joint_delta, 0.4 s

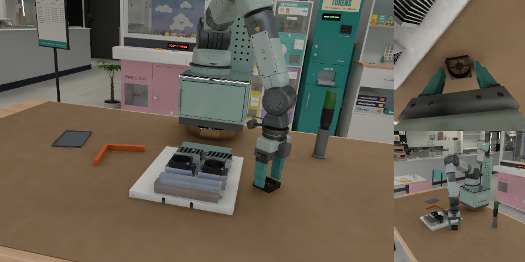R joints -17 59 19 106 -45 23 14, 391 214 27, 0 1 -100, -82 57 0, 69. Camera 1210 152 428, -93 -17 -33, -20 98 7

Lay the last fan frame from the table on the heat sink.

R492515489493495488506500
